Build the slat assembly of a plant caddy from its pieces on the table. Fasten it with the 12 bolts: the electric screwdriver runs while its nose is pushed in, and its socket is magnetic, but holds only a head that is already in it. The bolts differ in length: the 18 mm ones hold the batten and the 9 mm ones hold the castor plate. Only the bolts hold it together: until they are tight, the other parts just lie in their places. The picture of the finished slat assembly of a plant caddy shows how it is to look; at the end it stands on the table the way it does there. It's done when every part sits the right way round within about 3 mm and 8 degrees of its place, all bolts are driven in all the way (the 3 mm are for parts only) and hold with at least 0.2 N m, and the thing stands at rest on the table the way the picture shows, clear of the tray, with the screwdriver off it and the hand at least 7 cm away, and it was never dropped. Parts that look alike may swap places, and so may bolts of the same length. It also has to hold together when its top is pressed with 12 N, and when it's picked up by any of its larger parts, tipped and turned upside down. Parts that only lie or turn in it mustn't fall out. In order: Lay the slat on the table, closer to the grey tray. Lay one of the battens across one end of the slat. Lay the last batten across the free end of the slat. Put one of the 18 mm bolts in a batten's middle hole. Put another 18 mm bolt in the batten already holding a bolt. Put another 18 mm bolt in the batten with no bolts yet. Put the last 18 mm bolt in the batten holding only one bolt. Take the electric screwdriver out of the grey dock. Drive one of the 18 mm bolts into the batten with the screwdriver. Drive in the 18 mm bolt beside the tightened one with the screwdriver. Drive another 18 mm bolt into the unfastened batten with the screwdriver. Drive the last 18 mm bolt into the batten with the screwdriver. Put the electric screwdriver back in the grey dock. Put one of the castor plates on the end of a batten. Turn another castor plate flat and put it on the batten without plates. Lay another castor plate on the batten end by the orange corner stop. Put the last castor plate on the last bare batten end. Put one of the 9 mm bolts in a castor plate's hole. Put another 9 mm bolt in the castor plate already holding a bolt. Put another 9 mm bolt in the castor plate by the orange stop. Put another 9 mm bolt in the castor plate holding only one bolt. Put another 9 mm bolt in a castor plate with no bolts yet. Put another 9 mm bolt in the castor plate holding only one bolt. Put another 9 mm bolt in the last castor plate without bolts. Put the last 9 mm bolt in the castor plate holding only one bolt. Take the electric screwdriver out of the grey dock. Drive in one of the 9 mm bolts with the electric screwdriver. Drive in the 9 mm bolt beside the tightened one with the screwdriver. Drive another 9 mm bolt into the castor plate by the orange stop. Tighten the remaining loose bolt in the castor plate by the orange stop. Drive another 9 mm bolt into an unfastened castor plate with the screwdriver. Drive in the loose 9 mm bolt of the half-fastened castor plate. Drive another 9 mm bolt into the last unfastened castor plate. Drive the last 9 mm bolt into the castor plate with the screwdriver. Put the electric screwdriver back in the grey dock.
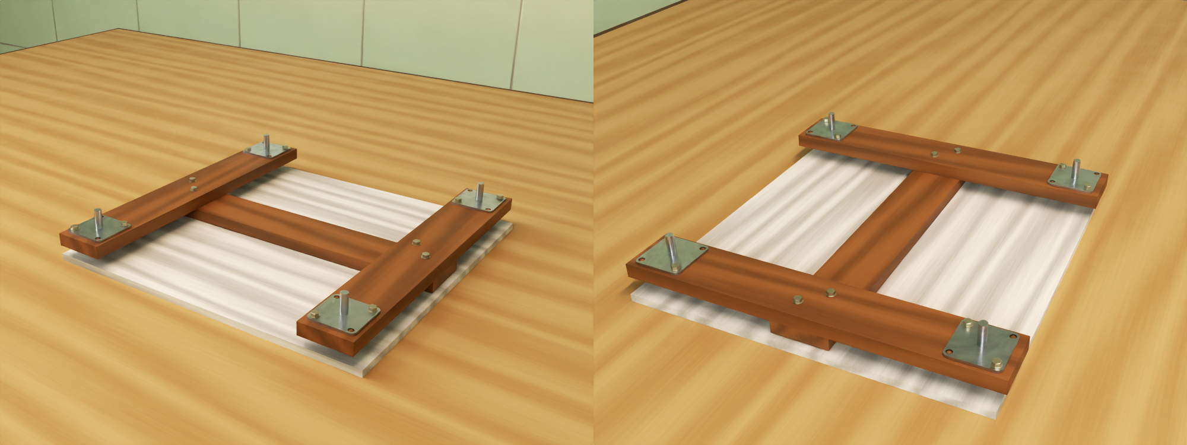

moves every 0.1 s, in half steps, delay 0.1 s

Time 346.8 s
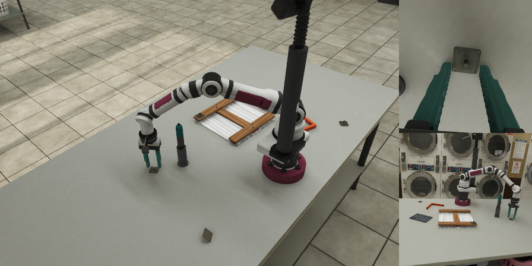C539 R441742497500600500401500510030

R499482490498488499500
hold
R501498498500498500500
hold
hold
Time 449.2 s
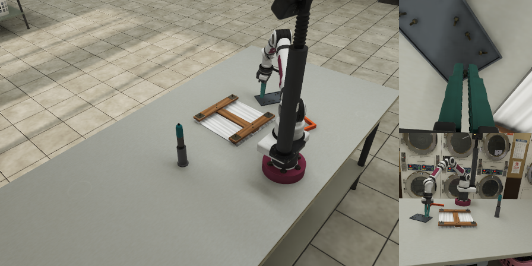C539 R570739617499600509459508409006

R448470504500438462500
R444468503498440458500
R442466503497442455500
R438466501497446451500
R433466502499450447500
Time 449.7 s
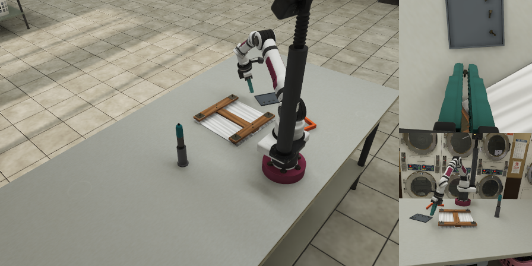C539 R556731618530594515516511402006

R423466504502458442500
R413468505507466440500
R410484503514476444500
R415504502518484455500
R440530502516490470500
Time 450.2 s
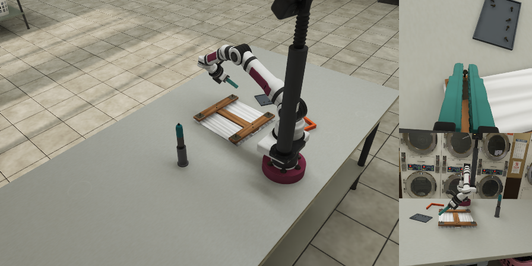C539 R535724619564569533547498412006

R464548503511496483500
R486544501
R496528500
R500514500
hold
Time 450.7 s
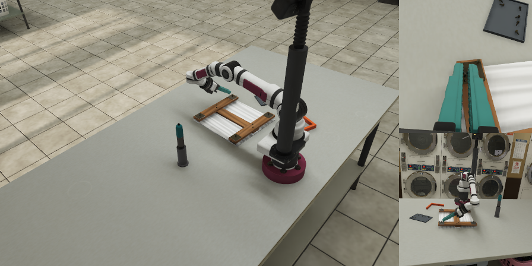C539 R528732619570559539550499413006

hold
hold
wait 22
R500504500501500498500
R501510498
R501514498
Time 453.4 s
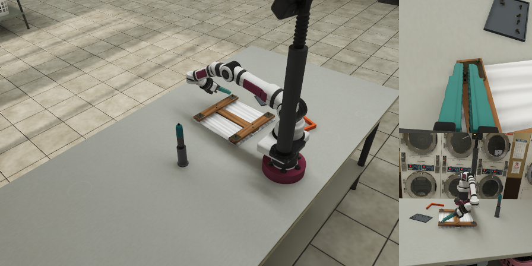C539 R528733619570559539549499413006

R500514500
R500510500
R500508500
R501506498
R503504499
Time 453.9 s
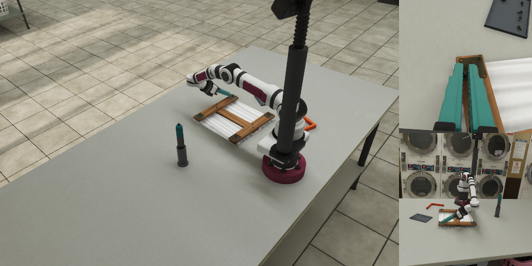C539 R528736619571559539549499413006

R502504501
R502502501502500496500
R500502500505500491500
R498500499509500484500
R498500499513500480500
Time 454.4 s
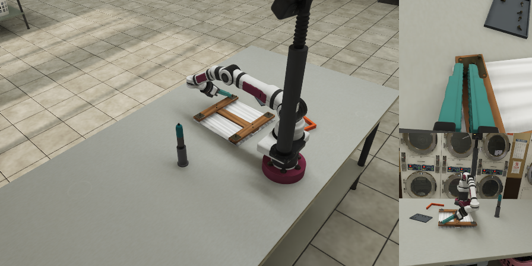C539 R529736619572557540549499413006

R498500499514498478500
R498502499511498479500
R498502499509500484500
R498500499506500489500
hold
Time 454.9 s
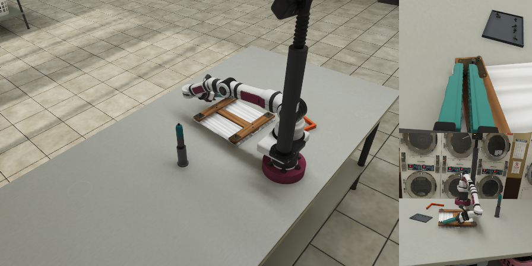C539 R528737618580540545549499413006

hold
R500500500
hold
hold
hold
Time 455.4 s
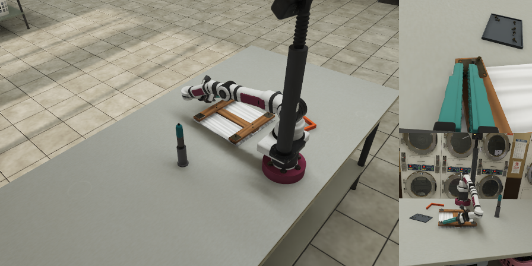C539 R528737618581537546550498413006

hold
hold
hold
hold
hold
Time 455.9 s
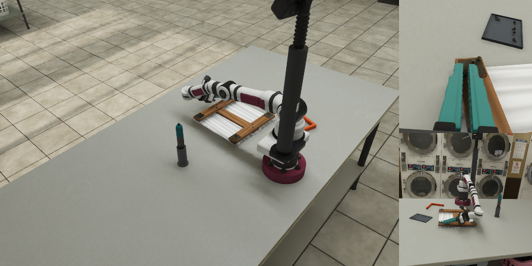C539 R528737618581537545550498413006

hold
hold
hold
hold
hold
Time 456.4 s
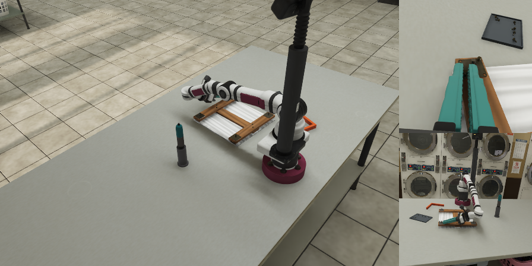C539 R528737618581537545550498413006

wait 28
R500500500500500500514
R500500500500500500504
hold
R498496499
R500490500499500502500
R504480500498502504500
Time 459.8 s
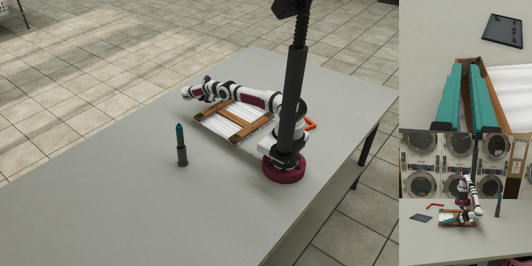C539 R528736618581537545550498413010

R520472502495504509500
R544468508493510521500
R569468512493518535500
R585474515499526547500
R593480514507534554500
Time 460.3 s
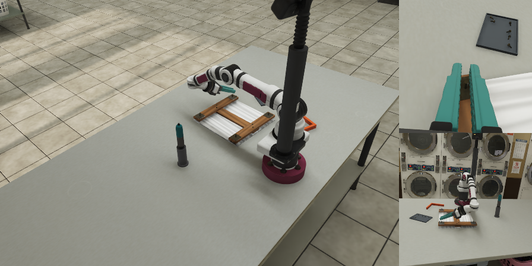C539 R536730620577550539544502410010

R586486513515540556500
R576490512518544555503
R568496509519548553500
R561502508517550548500
R558506506518552546500
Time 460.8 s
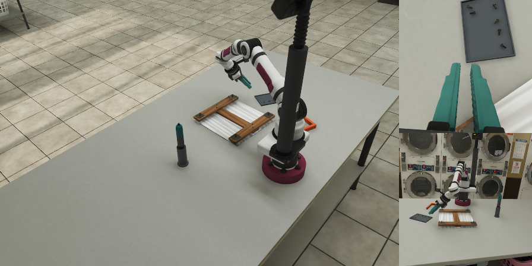C539 R557727623556579524503526404013

R555508507517554544500
R553508506517556541500
R552510505516558538500
R548512503515560535500
R545514504513562534500
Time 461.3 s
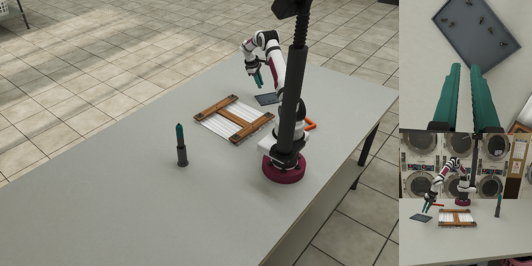C539 R571729625532593516447531421013

R545514504511562533500
R548514503510562533500
R550516504508564532500
R548516503507562529500
R542514502505556525500
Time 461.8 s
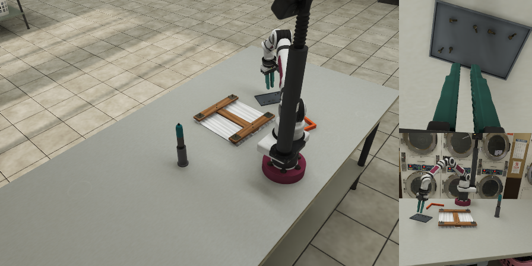C539 R583732626511598513407515466013

R534512500503546520500
R522510501502530513500
R512506499501514507500
R504502500
R502500501500502500500
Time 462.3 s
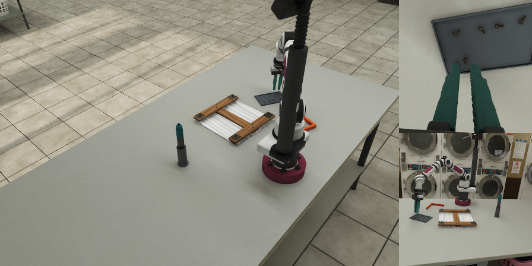C539 R591735626500599514400500501013

R500500500
hold
hold
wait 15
R500502500
R500504500
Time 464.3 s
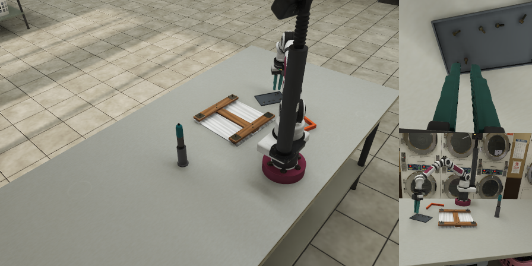C539 R591735626500599514400500502013

R500512500
R502524501500502500500
R501532503
R499532502500502500500
R497528501
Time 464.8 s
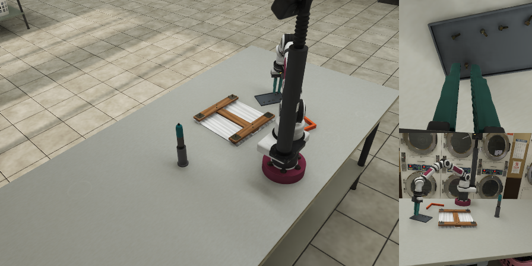C539 R591740627500599514400500503013

R499524502
R500518500
R500512500
hold
hold
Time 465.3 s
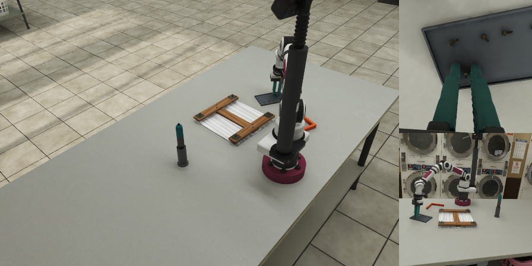C539 R591745627500599514400500503013

R500502500500502500487
hold
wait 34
R498500499
R498496499
R497488496501504503500
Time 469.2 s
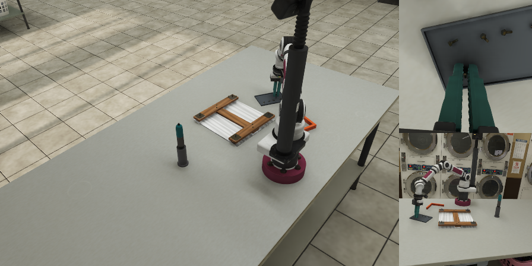C539 R591745626501599514400500504006

R495480488498510508500
R492476473496522516500
R490476460494536524500
R486480449490546531500
R482482445485552535500
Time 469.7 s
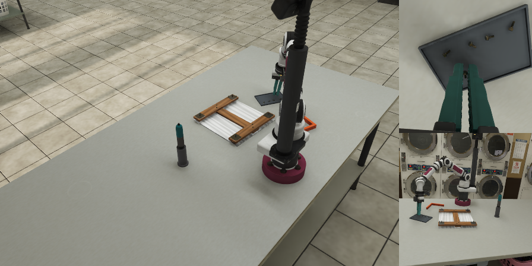C539 R589740620491599513404488523006

R481484442483554536500
R481486442478554536500
R481486442475552537500
R483486443473550538500
R482488440468550537500
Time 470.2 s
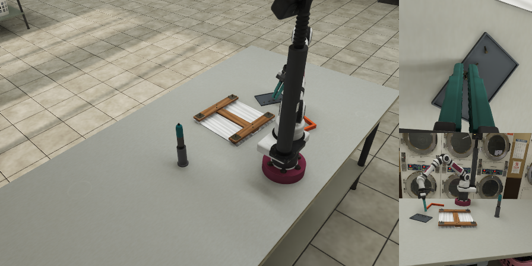C539 R585736606465593508432469567006

R482490438464548537500
R481490435461544538500
R481492435459542537500
R480494432457540538500
R481498430455536537500
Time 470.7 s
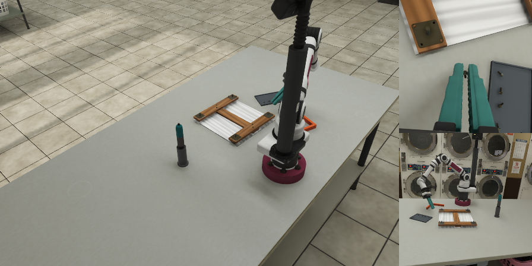C539 R580733590438579500475480595006

R483498431455532532500
R485498440458526527500
R487496452465518522500
R493498471479510514500
R497500485490504506500
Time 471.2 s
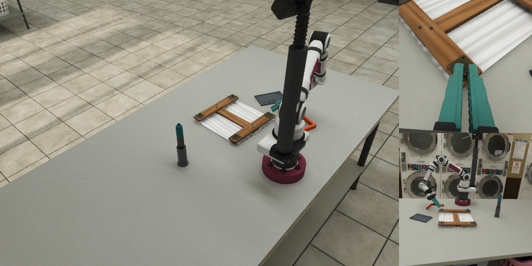C539 R576733576420560493500511599006

hold
hold
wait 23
R500504500
R500510500
R500514500
